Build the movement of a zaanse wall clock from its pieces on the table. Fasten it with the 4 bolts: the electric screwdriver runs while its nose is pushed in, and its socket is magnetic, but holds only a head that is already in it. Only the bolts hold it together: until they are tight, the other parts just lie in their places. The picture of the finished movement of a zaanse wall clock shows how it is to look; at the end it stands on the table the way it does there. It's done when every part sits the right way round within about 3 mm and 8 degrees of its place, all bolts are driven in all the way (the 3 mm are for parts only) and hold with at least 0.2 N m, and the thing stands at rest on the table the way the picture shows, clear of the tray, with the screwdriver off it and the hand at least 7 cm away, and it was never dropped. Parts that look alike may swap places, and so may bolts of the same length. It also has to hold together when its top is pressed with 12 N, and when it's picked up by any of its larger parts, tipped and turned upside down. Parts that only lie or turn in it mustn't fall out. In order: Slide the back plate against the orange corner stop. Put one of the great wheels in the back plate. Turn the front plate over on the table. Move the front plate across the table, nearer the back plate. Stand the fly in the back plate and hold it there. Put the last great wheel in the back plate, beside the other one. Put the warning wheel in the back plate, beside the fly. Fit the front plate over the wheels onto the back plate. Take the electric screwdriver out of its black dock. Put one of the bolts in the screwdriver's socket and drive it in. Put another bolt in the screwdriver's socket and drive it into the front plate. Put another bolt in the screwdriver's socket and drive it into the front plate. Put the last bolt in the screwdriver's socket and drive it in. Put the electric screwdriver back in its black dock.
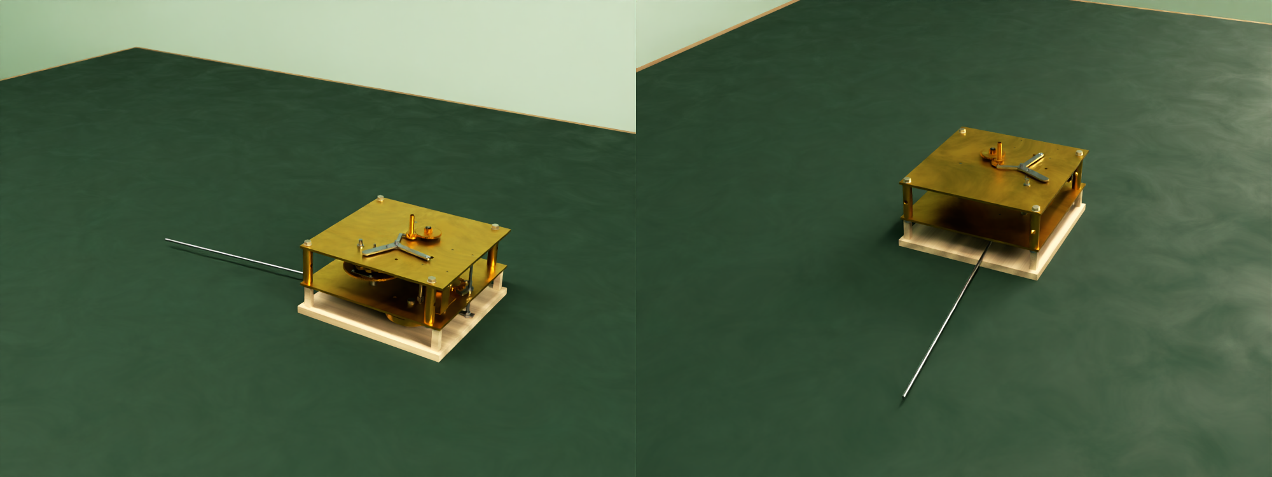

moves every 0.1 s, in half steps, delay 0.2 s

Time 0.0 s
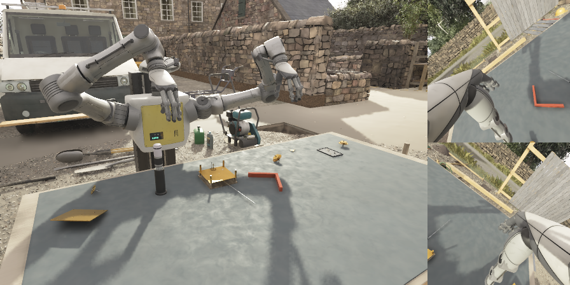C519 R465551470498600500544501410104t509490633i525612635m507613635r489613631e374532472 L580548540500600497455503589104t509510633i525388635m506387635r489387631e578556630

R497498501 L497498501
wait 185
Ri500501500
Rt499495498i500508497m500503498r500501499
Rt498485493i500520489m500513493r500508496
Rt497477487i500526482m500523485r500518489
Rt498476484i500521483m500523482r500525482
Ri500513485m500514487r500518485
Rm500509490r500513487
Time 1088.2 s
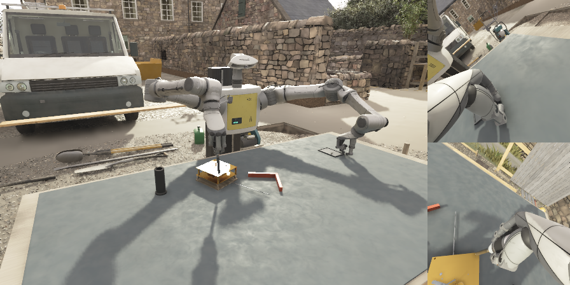C519 R504591486491598517521518404019t515528633i528564636m507563635r488546561e433544560 L677634585500600503536503407001t518462622i519437624m507453580r489457571e674555636

Rt491525492
Rt491525492
R501498503t491525492
Rt491525492
R499498502t491525492
Rt491525492
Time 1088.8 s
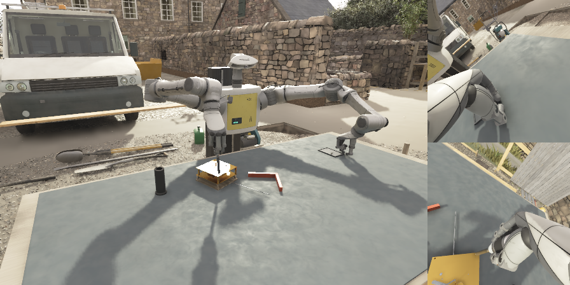C519 R504591486491598517521518404019t515528633i528564636m507563635r488546561e433544560 L677634585500600503536503407001t518462622i519437624m507453580r489457571e674555636

Rt491525492i496484494
Rt491525492
Rt491525492
Rt491526492i495485494
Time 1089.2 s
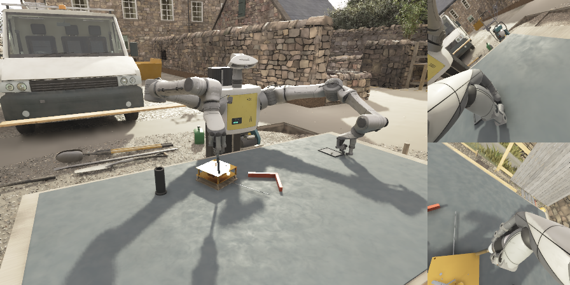C519 R504591486491598517521518404019t515528633i528564636m507563635r488546561e433544560 L677634585500600503536503407001t518462622i519437624m507453580r489457571e674555636

R501498503t491526492
Rt491526492
Rt491526491i496484493
Rt491526491
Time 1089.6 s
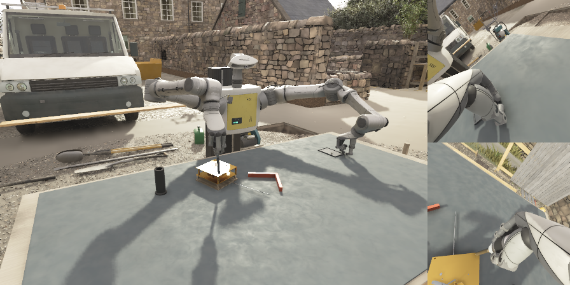C519 R504591486491598517521518404019t515528633i527564636m507563635r488546561e433544560 L677634585500600503536503407001t518462622i519437624m507453580r489457571e674555636

Rt491525491
Rt491525492
Rt491525492
Rt491525492
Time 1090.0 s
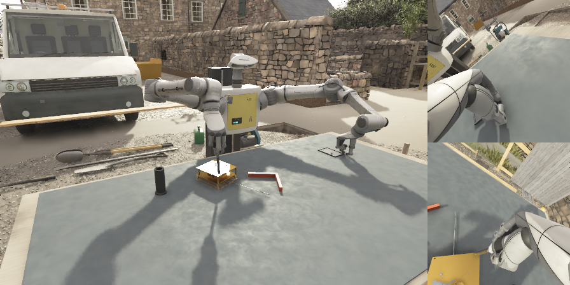C519 R504591486491598517521518404019t515528633i527564635m507563635r488546561e433544560 L677634585500600503536503407001t518462622i519437624m507453580r489457571e674555636

Rt491525492
Rt491525492
Rt491525492
Rt491525492
Rt491525492
Rt491526492
Rt491526492
Rt491526492
Rt491526492
Rt491526492
Rt491526492
Rt491526492
Rt491526491
Rt491526491
Rt491526491
Rt491525492
Rt491525492
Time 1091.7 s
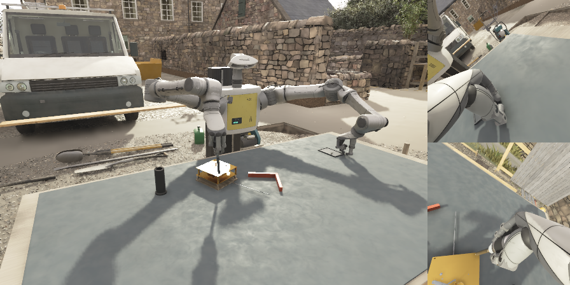C519 R504591486491598517521518404019t515528634i527564635m507563635r488546561e433544560 L677634585500600503536503407001t518462622i519437624m507453580r489457571e674555636

Rt491525492
R499498502t491526492
R497498501t491526492
R496498499t491526492
Rt491526491
R498498499t491526491
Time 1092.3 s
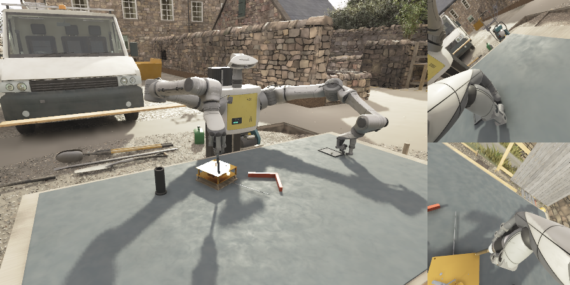C519 R504591486491598517521518404019t515528634i527564635m507563635r488546561e433544560 L677634585500600503536503407001t518462622i519437624m507453580r489457571e674555636

R498498499t491526491
R497498498t491526491
Rt491526491m499493497
R498498499t491526492
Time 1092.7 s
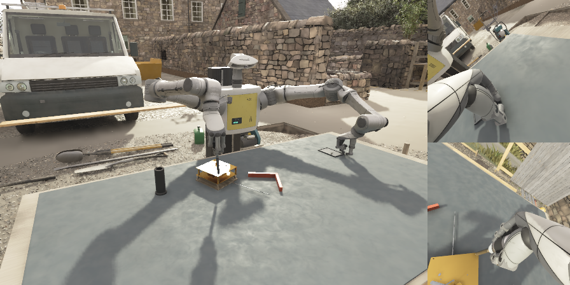C519 R504591486491598517521518404019t515528634i527564635m507563635r488546561e433544560 L677634585500600503536503407001t518462622i519437624m507453580r489457571e674555636

R498498499t491525492
Rt491525491m500492496
R497496501t491526491
Rt491526491
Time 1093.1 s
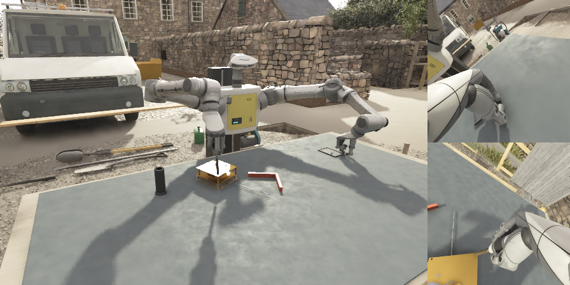C519 R503591485491598517521518404019t515528634i527565635m507563635r488546561e434545560 L677634585500600503536503407001t518462622i519437624m507453580r489457571e674555636

R497496501t491526492
R497498501t491526492m500493497
R497498501t491526491
R496496499t491526491
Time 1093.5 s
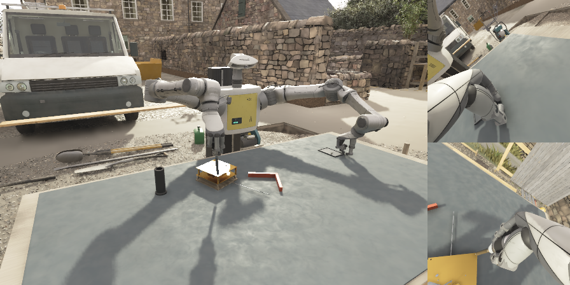C519 R503591485491598517521518404019t515528633i527565635m507563635r488546561e433545560 L677634585500600503536503407001t518462622i519437624m507453580r489457571e674555636

R497496498t491526491
Rt491526491
Rt491526491
R499498502t491526491
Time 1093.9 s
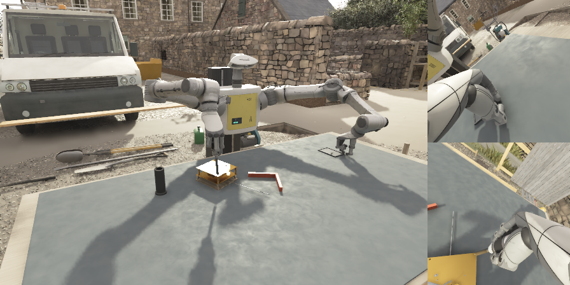C519 R503591484492598517521519404019t515528634i527564635m508563635r488547561e433545560 L677634585500600503536503407001t518462622i519437624m507453580r489457571e674555636

R499500504t491526491
Rt491526491
R501498503t491526491
R501498503t491526491
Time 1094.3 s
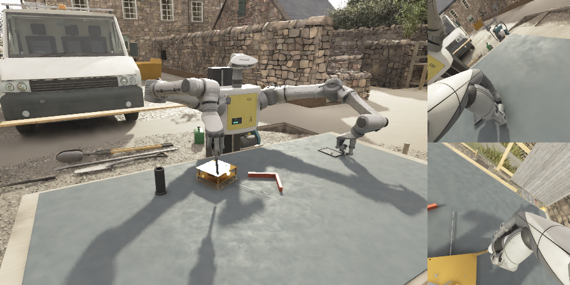C519 R503591484492598517521519404019t515528633i527564635m508563635r488547561e433545560 L677634585500600503536503407001t518462622i519437624m507453580r489457571e674555636

Rt491526491
Rt491526491
Rt491526491
Rt491526491
